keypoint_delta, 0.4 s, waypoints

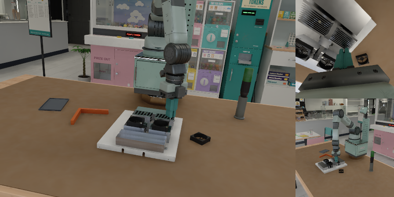R 110 342 828, 0 100 0, 82 0 57, 5. Camera 428, 2 33 94, 100 -7 0

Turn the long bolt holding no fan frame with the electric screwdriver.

R500500500504500503496500497
